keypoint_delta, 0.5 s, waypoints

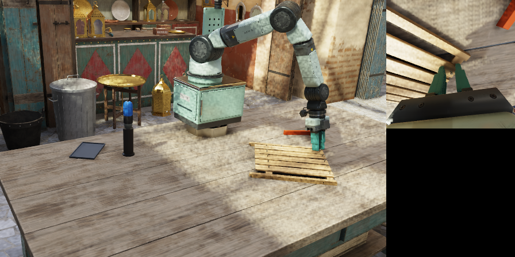R 538 609 1501, 13 97 -19, 83 0 56, 24. Camera 645, 2 35 94, 100 -4 0

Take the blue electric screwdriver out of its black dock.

R468456488462500482530501516
